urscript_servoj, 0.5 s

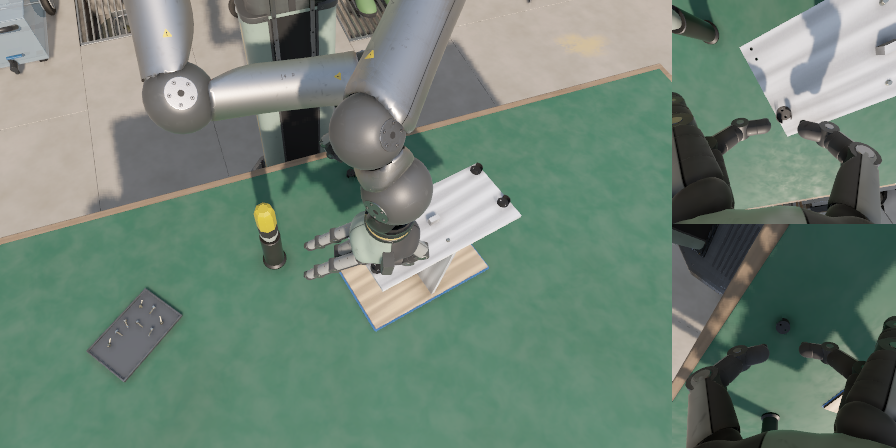R joints 52 11 -96 102 -83 -41 135, 301 13 808, 2 2 -100, 70 71 3, 30, tips 0 -25 129, 23 102 129, 0 23 131, -23 103 129. L joints 93 -20 -128 36 -72 36 41, 603 -61 979, -8 4 -100, 32 95 2, 27, tips 0 23 129, 23 -103 129, 0 -21 130, -23 -103 129. Torso joints 843. Base. Camera 863 -233 1634, -46 18 -87, 33 94 2
servoj([0.9048, 0.1927, -1.6760, 1.7858, -1.4555, -0.7163, 2.3577]) # right
rq_move(194) # right
set_thumb([0.000, -0.025, 0.129]) # right
set_index([0.023, 0.102, 0.129]) # right
set_middle([0.000, 0.023, 0.131]) # right
set_ring([-0.023, 0.103, 0.129]) # right
servoj([1.6237, -0.3554, -2.2409, 0.6301, -1.2520, 0.6226, 0.7161]) # left
rq_move(200) # left
set_thumb([0.000, 0.023, 0.129]) # left
set_index([0.023, -0.103, 0.129]) # left
set_middle([0.000, -0.021, 0.130]) # left
set_ring([-0.023, -0.103, 0.129]) # left
set_torso([0.843])
set_base([0.000, 0.000, 0.0000])

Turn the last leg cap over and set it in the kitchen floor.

servoj([1.0720, 0.1639, -1.8829, 1.8103, -1.2562, -0.5891, 2.0656]) # right
set_middle([0.000, 0.024, 0.130]) # right
servoj([1.6302, -0.3526, -2.2355, 0.6364, -1.2562, 0.6219, 0.7163]) # left
rq_move(201) # left
set_thumb([0.000, 0.024, 0.129]) # left
set_ring([-0.023, -0.102, 0.130]) # left
set_torso([0.840])
set_base([0.000, 0.000, -0.0002])
